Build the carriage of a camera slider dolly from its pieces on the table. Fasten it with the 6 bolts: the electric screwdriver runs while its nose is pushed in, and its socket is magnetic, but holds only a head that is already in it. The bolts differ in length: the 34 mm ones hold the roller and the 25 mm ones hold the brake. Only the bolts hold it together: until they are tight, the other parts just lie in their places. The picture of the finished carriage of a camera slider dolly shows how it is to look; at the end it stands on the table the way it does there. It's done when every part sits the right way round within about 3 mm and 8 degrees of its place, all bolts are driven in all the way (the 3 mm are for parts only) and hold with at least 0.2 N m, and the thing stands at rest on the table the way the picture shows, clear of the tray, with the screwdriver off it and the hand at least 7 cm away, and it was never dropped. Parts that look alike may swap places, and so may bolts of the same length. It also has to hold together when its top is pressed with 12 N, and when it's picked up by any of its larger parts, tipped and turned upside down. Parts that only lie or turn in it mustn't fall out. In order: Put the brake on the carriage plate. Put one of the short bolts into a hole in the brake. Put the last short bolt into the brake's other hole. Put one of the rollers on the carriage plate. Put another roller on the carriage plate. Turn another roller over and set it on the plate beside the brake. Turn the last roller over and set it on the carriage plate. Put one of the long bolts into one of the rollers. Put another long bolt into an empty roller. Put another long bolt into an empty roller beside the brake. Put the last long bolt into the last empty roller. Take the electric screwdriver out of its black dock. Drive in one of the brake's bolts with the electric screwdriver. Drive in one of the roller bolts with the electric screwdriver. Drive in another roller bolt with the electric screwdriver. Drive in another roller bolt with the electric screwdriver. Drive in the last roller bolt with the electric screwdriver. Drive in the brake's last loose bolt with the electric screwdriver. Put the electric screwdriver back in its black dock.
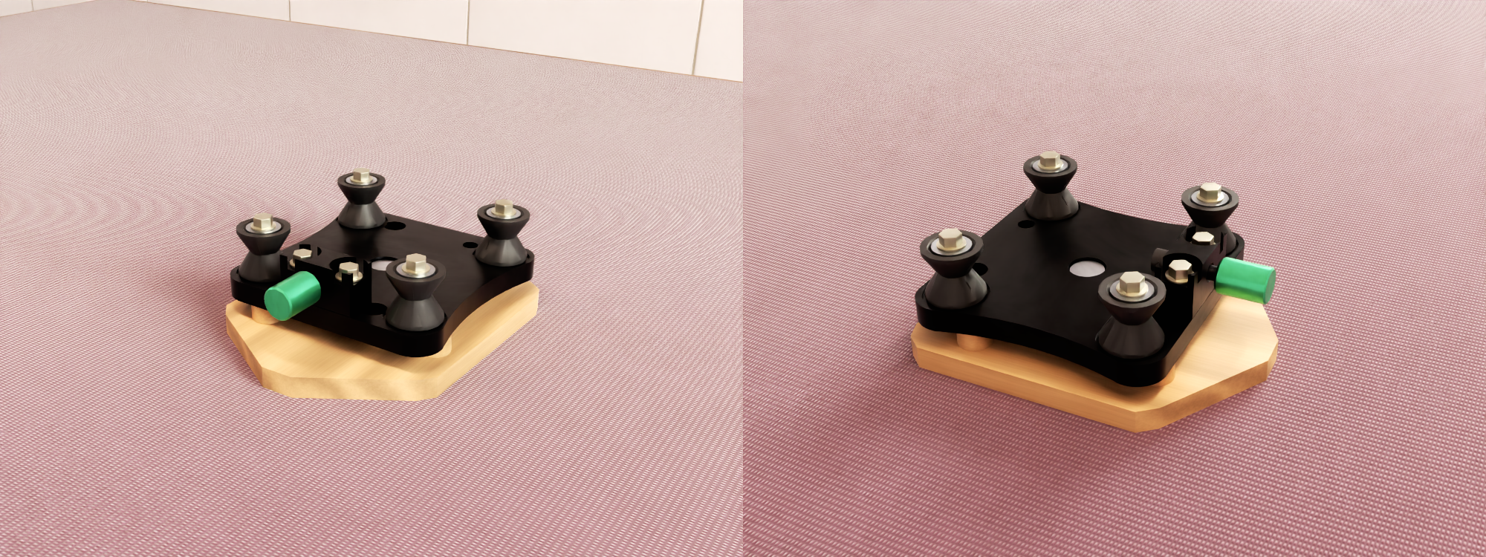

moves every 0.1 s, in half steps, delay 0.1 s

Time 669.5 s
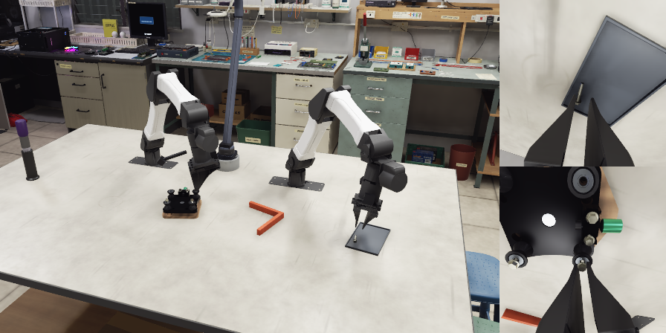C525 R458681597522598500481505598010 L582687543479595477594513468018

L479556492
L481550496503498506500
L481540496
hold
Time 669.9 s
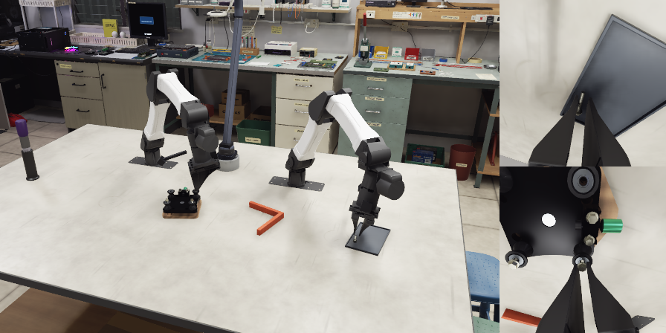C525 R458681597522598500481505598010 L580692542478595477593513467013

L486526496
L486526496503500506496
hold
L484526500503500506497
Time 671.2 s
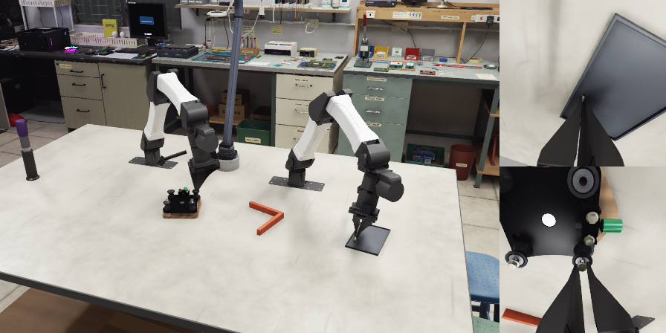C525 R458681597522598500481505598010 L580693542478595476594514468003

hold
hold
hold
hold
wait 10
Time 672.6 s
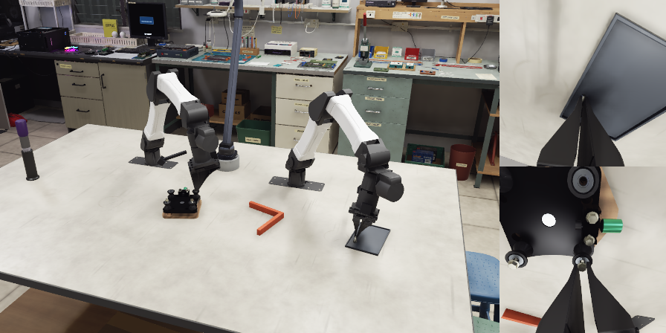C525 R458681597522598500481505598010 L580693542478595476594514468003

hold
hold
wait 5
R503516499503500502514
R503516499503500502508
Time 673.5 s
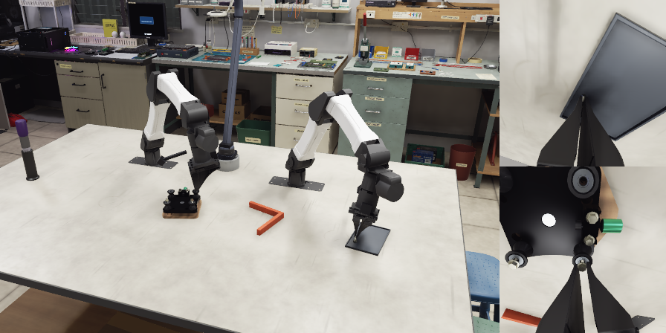C525 R458681597522598500481505598010 L580693542478595476594514468003

hold
hold
hold
R505498496498500499500 L490506497501500503500
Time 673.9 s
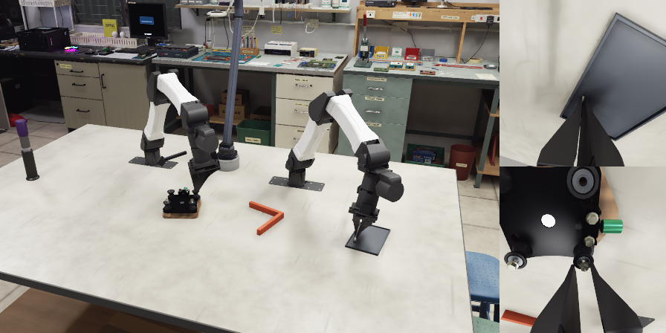C525 R458681597521598500481504598018 L580693542478595476594514468003

R509474493493500496500 L495476492497500501500
R512456491490502489500 L494454487492504502500
R518444490486506485500 L485438482488510505500
R528424484485510475500 L466428475483516506490
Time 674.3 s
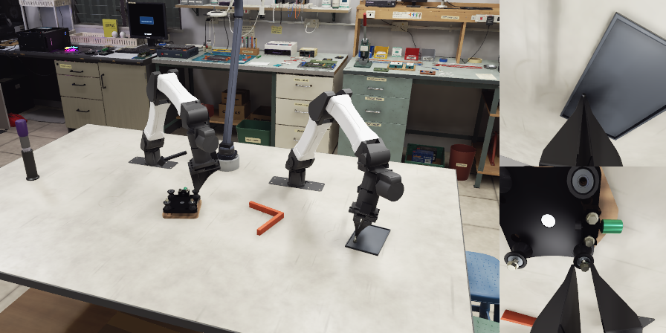C525 R458681597521598500481504598018 L580692541478595476594513468000

R543400481481516461505 L444412469475526506500
R499508502502498501500 L503506502501498498500
hold
R486540504 L528532512
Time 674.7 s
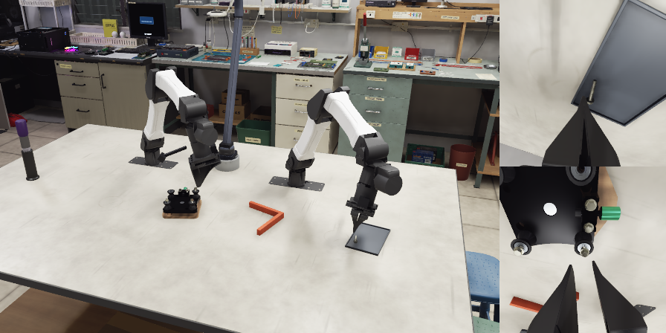C525 R460675596528596496484509598023 L576687539475593473592514462000

hold
R488528505 L514528511
hold
L505522508
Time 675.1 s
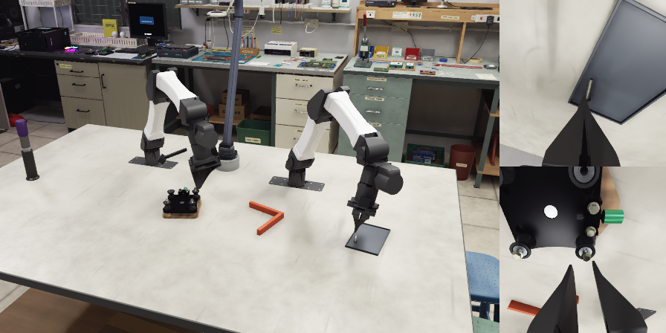C525 R459678596525597498482507598023 L579688540477594473593513465000

R491516504
hold
hold
hold
hold
hold
L505522508
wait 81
L502512504503498499500
L502500501500500500500
L501496498498500499500
L501494498
hold
hold
hold
hold
R496506502502500504500
R498498499500500500500
R501496498498500499500
hold
R500496500
hold
hold
L503496499499500497514
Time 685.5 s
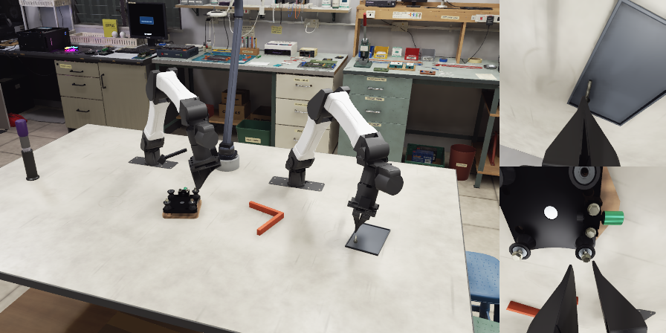C525 R459678596525597498482507598023 L579688540477594474593513465000

L513502501505494491513
L527510502511486481500
L531514499516482472500
L529518494519482467500
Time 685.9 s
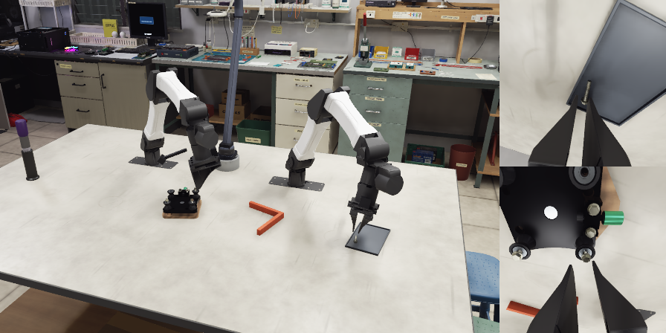C525 R459678596525597498482507598023 L579688540479594474593512466013

L514520485518486466500
L499522478516492472500
L491520483515494479500
L494516487511496486500
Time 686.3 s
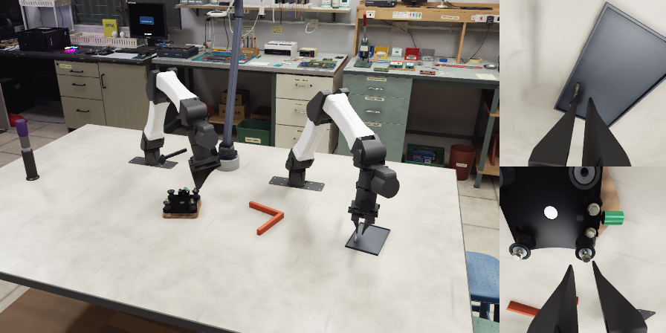C525 R459678596525597498482507598023 L581690540492598481596502471013

L499512495
hold
hold
hold
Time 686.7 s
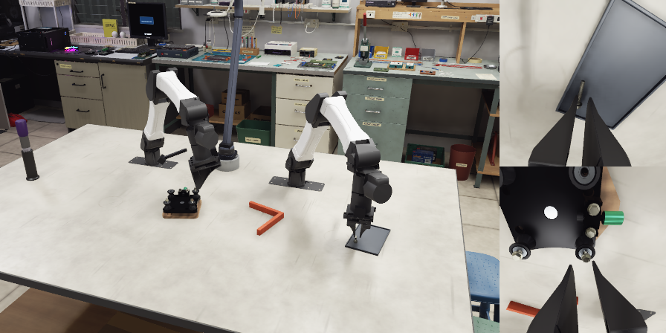C525 R459678596525597498482507598023 L580691538497599483596498471013

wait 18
L498506499503500499500
L494500494498508503500
L491496492496514507500
L491496492494516506500
hold
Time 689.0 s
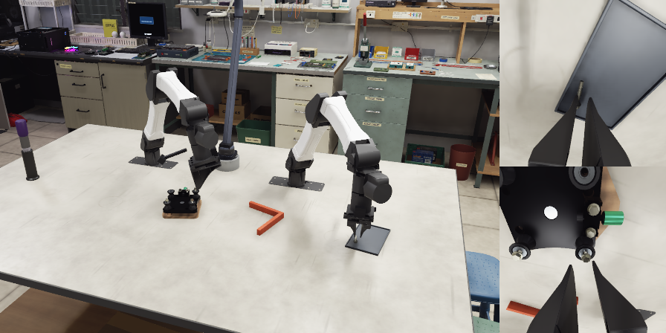C525 R459678596525597498482507598023 L580691538497599483596498470013

L493496496495512504500
hold
hold
hold
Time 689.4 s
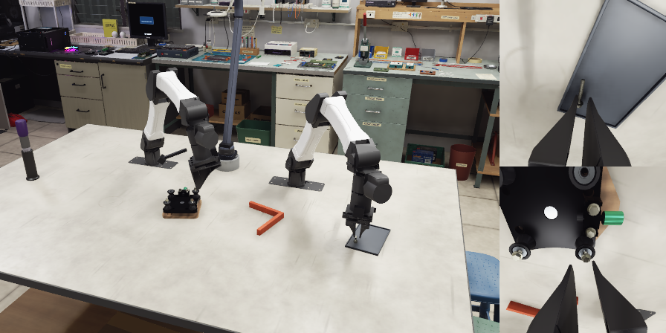C525 R459678596525597498482507598023 L580690538495598482594499467013

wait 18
L496500500499504502500
L498512503503502502500
L498524508508500502500
L498530511
L497534510510500503500
L496538511511500504500
L496540511511500504500
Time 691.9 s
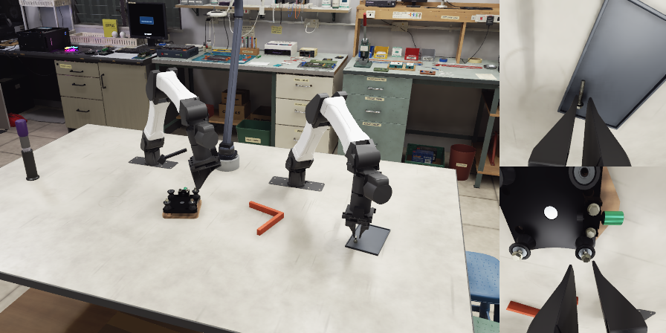C525 R459678596525597498482507598023 L580691538495598483594499466013

L496536511
hold
hold
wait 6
L498520508505500503496
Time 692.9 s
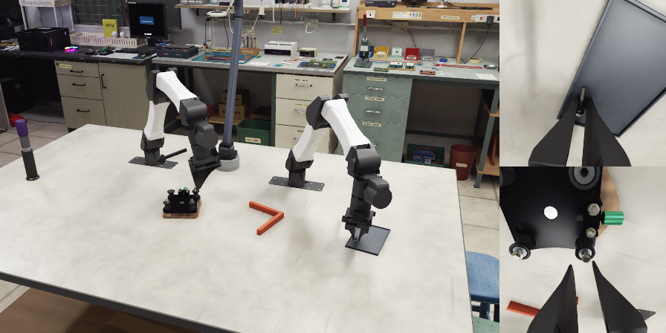C525 R459678596525597498482507598023 L580694538494599485594501467013

hold
L495520509507500504497
hold
L495520509507500504497
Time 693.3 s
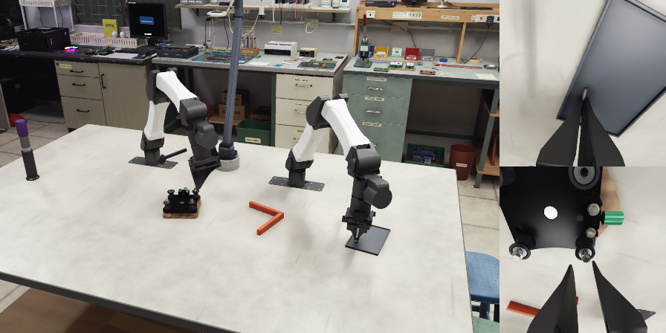C525 R459678596525597498482507598023 L580694538495599485594500467004

hold
hold
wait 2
L495520509505500503504
hold
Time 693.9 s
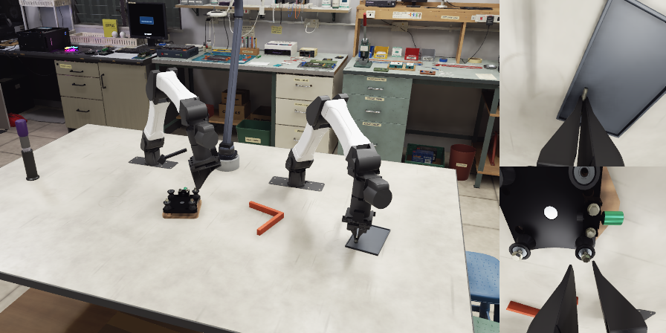C525 R459678596525597498482507598023 L580694538494599485594500467004

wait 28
R499496497
hold
hold
hold
hold
L499516509505502503500
L507508511
L516504505505504503500
L523500493502504504500
L530502485501502503500
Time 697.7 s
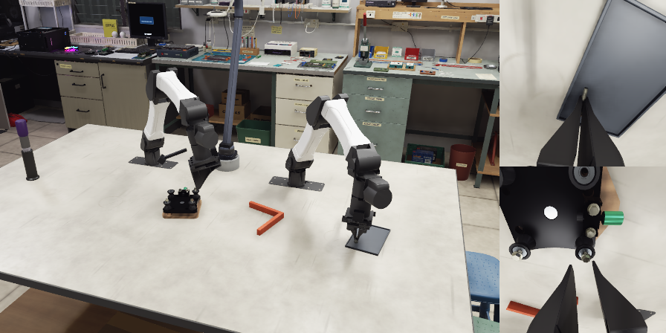C525 R459678596525597498482507598023 L580694539494599486594501466004

L533510480
L525516485
L515520495504502505500
hold
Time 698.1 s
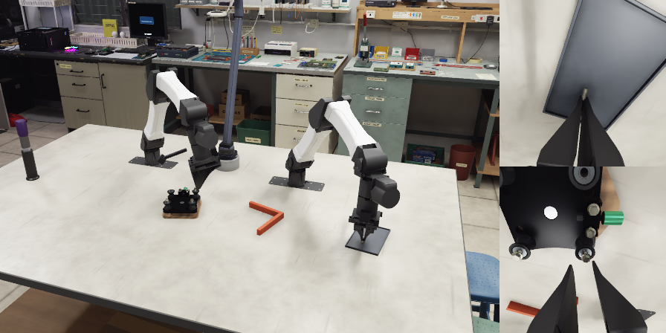C525 R459678596525597498482507598023 L584693536495599484594499467004

hold
L502512501502502504515
L502512501502502504510
hold
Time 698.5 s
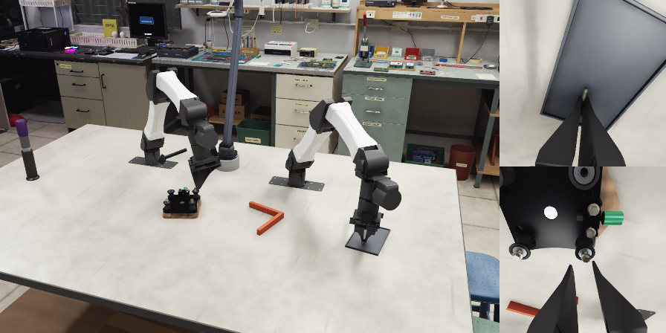C525 R459678596525597498482507598023 L585694536495599485594500467005

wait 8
L507510500
L510494506499502497500
L514480511497502494500
L520478517
L522478522495500492500
L522478525497500494500
L520480521
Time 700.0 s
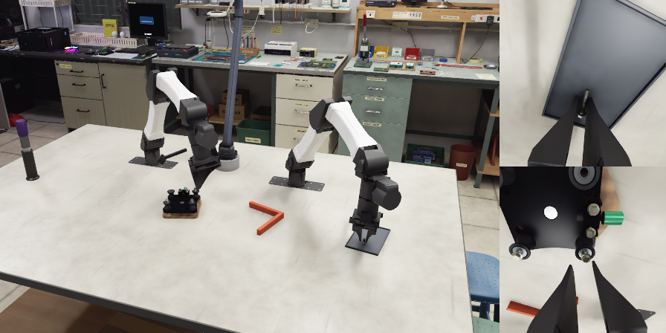C525 R459678596525597498482507598023 L585693537494599485594500466014

hold
hold
hold
hold
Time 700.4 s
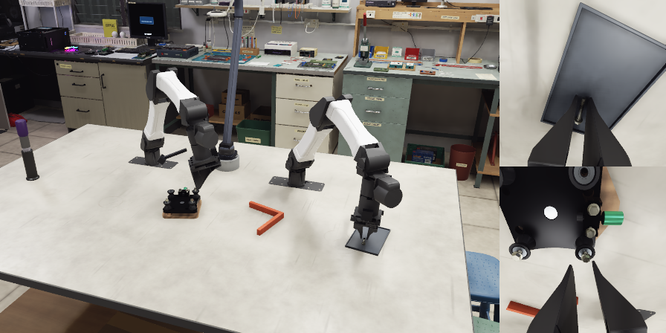C525 R459678596525597498482507598023 L586693540495599486594500467014

L512480500
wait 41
L509482501496500495500
L506492506503498495500
L501504510511496493500
L500506504514496492500
L499506497515496490500
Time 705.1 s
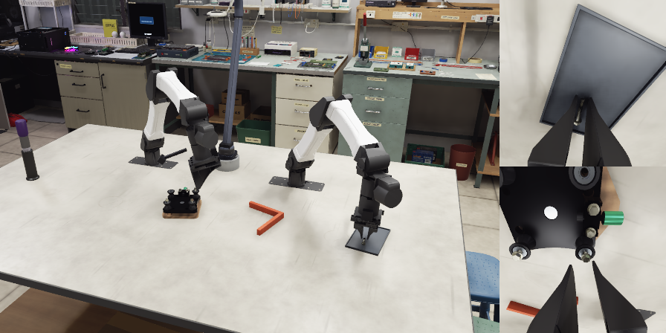C525 R459678596525597498482507598023 L586693540496599487594500467014

L498510487
L494516483511500493500
L493520489512500495500
L493520496
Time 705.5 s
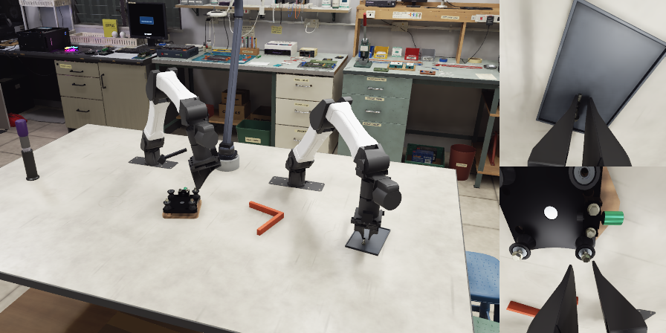C525 R459678596525597498482507598023 L586693538499600490594497467014

hold
L497514501
hold
L497514501507498500496
hold
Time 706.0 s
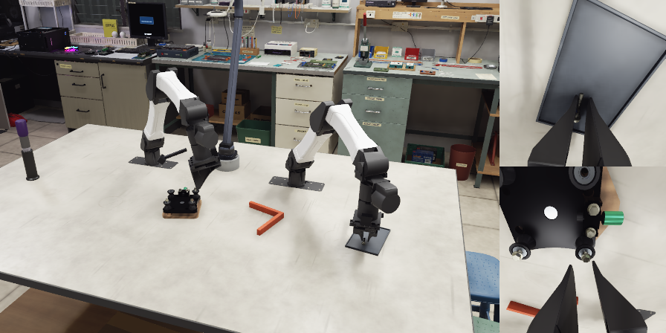C525 R459678596525597498482507598023 L586694538500600492594497467014

L497514501505498499497
hold
L497514501505498499497
hold
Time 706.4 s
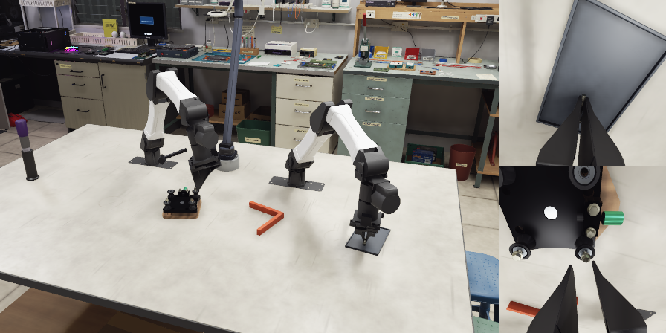C525 R459678596525597498482507598023 L586694538500600492594498467003

hold
hold
hold
L497514501505498499504
hold
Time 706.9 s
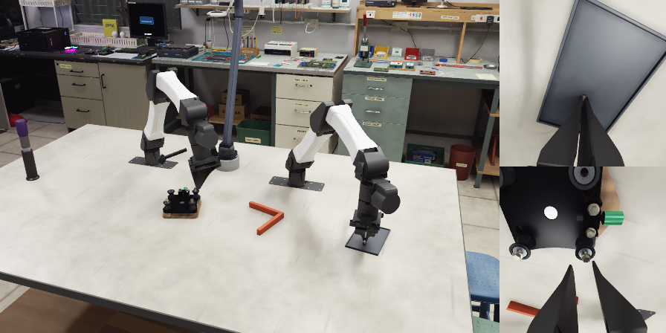C525 R459678596525597498482507598023 L586694538500600493594498467004

hold
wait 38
L497514501504498500514
L497514501504498500511
hold
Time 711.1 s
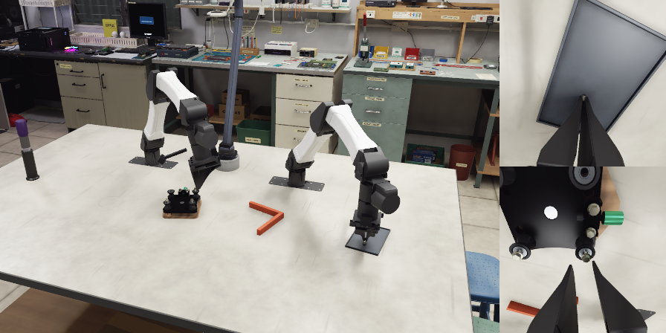C525 R459678596525597498482507598023 L586694538500600493594498467004

hold
L497508489495500501500
L495492462477506507500
L495480453460508513500
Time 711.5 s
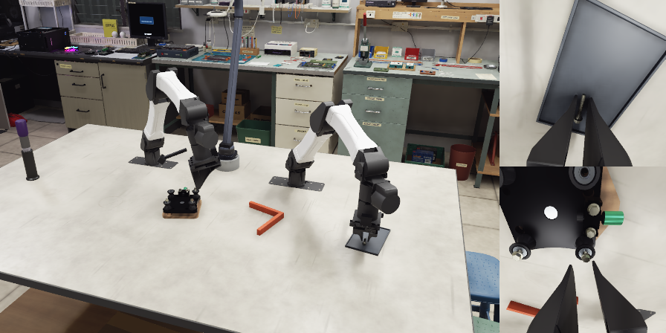C525 R459678596525597498482507598023 L586694538500600492594498467015

L498472464450508514500
L500468477444506516500
L503470490451504513500
L506472497463502508500
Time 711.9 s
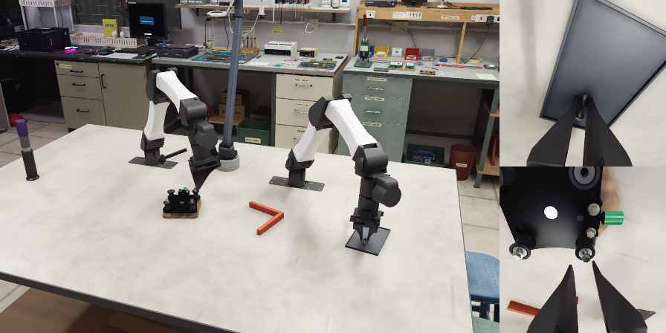C525 R459678596525597498482507598023 L586693537495598482594498467015

L509476493
hold
hold
hold
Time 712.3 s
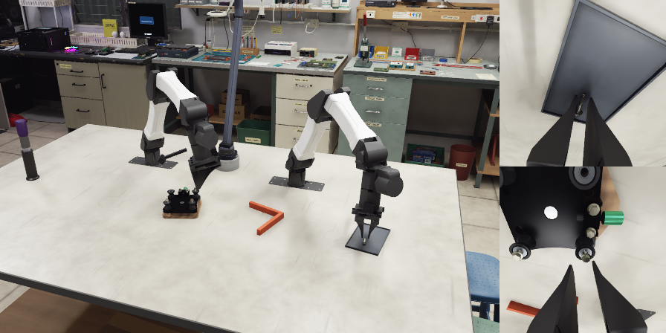C525 R459678596525597498482507598023 L587691539492595471595498468015

hold
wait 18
L504486493492504498500
L504496493493506496500
L500518500497506501500
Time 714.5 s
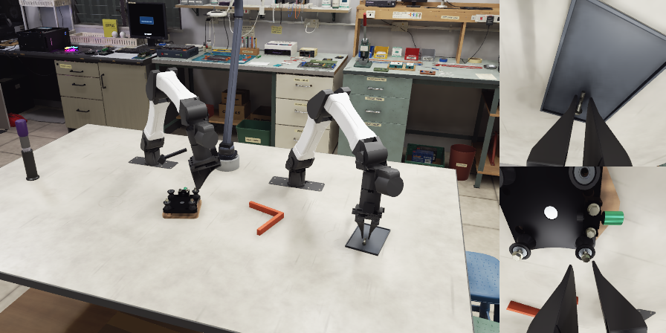C525 R459678596525597498482507598023 L587692538492595469594497467015

L494534506502506504500
L492534509
L490530508
hold
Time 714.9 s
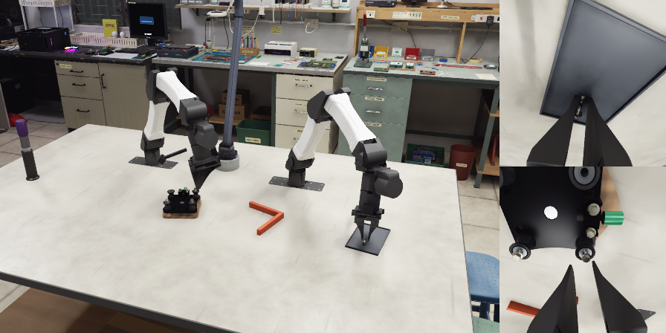C525 R459678596525597498482507598023 L587693538492595469594497466015

L492526505502504504495
hold
L494526506502504504497
hold
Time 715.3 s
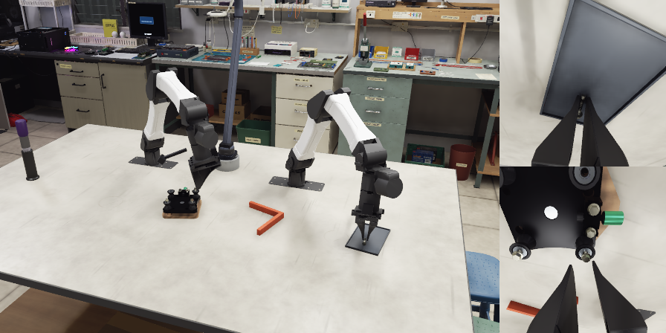C525 R459678596525597498482507598023 L587693538492595469594497466004

L493526508502502504497
hold
hold
L493526508504502505504
hold
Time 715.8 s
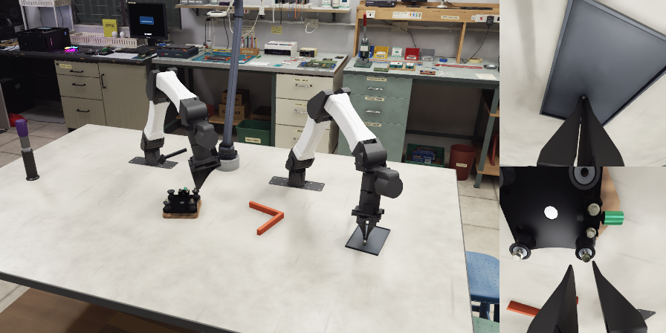C525 R459678596525597498482507598023 L587693538492595469594497466004

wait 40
R501494498498500499500 L493522508502502504500
R512476491495502488500 L497498505501502503500
R526454483494506475500 L500468504497500501500
R541428473491508460500 L489448498495504501500
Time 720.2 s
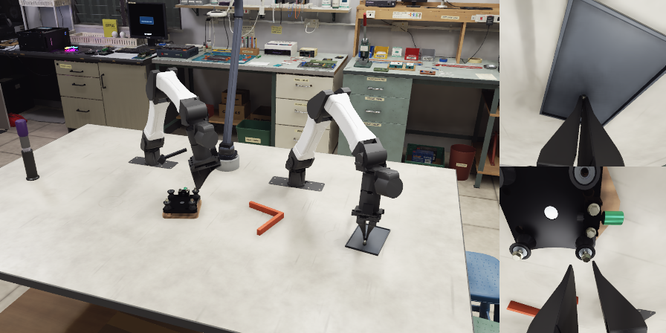C525 R459678596525597498482507598023 L587693538492595469594497466004

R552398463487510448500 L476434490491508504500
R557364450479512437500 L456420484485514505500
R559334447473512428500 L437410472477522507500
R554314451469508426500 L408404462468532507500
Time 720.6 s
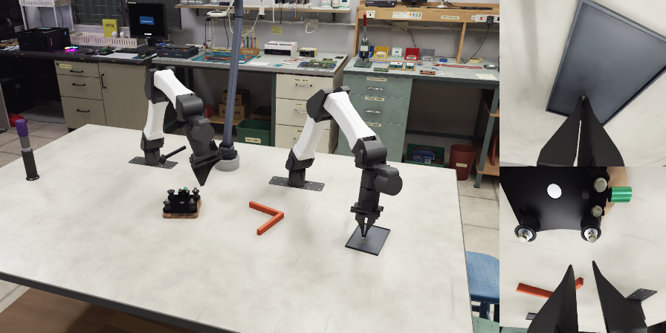C525 R463671593540591495487511599023 L584690538490594469593499465004

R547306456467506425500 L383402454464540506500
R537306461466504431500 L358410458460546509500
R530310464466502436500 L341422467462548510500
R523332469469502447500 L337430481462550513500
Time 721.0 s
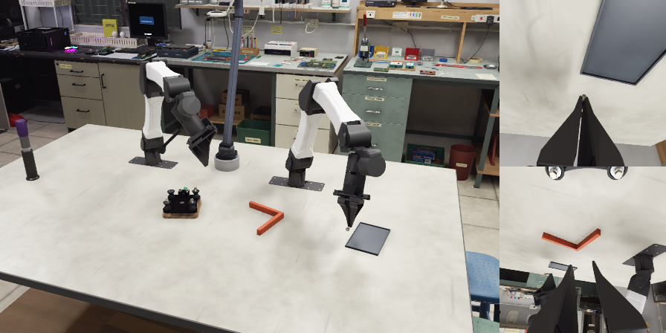C525 R467653588561577484496524597023 L572679533484590459588495453004

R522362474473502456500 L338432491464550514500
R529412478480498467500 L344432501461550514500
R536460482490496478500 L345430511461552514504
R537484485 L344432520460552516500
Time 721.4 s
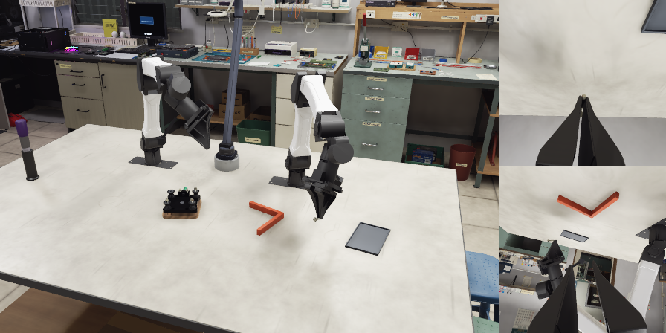C525 R470636583575561475503536593023 L547670532467582452574491433005

R534494490497496489500 L346434525462554517500
R527500490500496493500 L345436534464554518500
L346436544463556520500
L350436558464556521500
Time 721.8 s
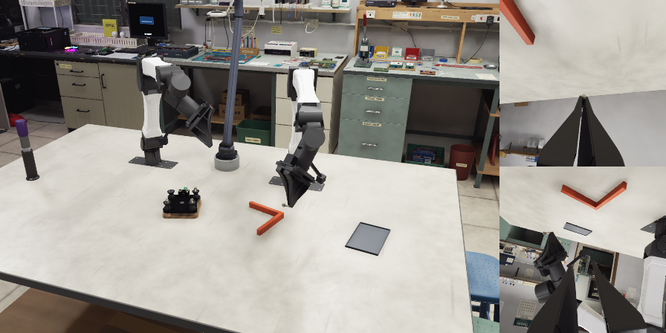C525 R472634582578557474503538593023 L526662537451572451558485420004

L354436570463558523500
L362436581465558524500
L367438591465558524500
L374442604467560525500
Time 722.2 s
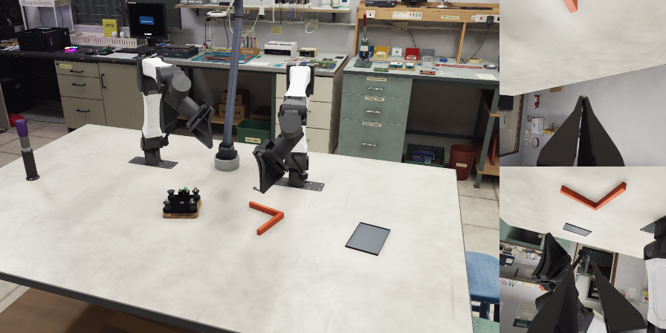C525 R473635582578558474503537593023 L506655547433561457538478410004

L379444615467560525500
L389448621469560526500
L400452622471558525500
L418462612475552522500
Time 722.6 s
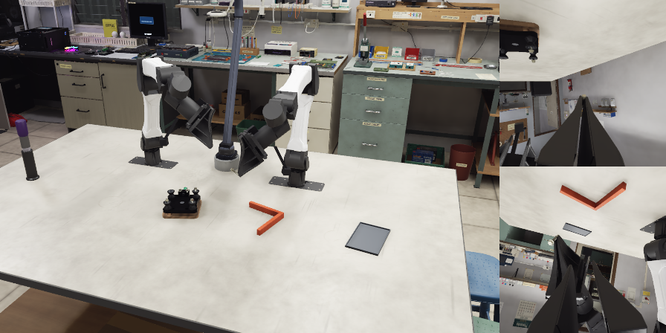C525 R473635582578558474503537593023 L489649563418549470516469406004

L436472597478544517500
L455482576483534513500
L471490553487524511500
L483494532
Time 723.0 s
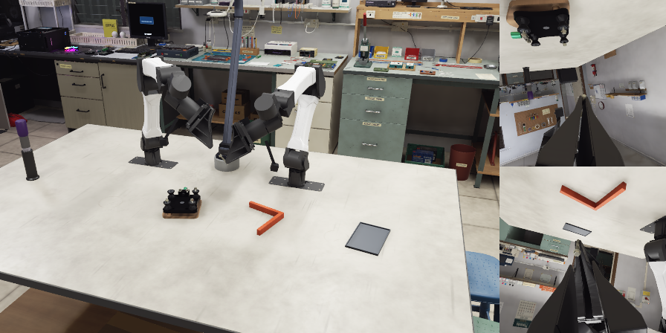C525 R473635582578558474503537593023 L481645577410541483500462408004

hold
hold
hold
hold
L494496510
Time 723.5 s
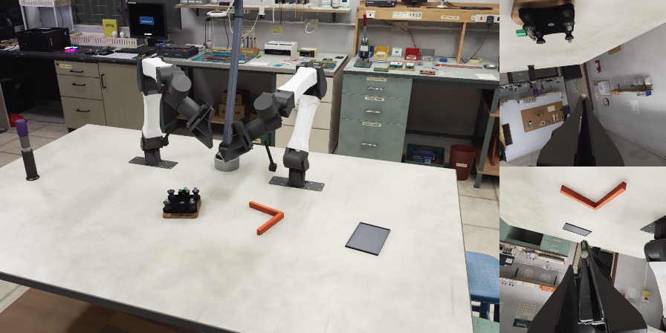C525 R473635582578558474503537593023 L480645579409539485498460408004

L494496510
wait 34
R520510498503496495500
R524520498506496494500
R530528497
R534538494508496495500
R534548494508498498500
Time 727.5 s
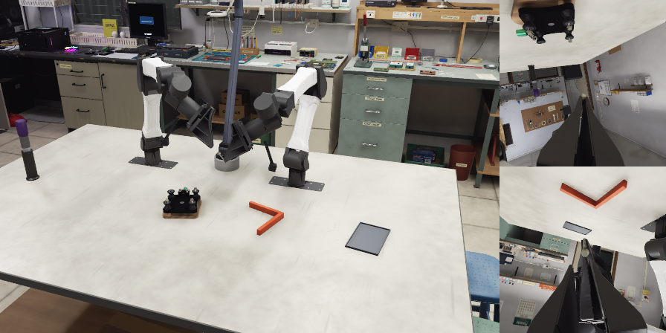C525 R473634582578557475503538593023 L480645579409539485498460408004

R532556493509500501500
R531556495
R529550494506500501500
R525540494
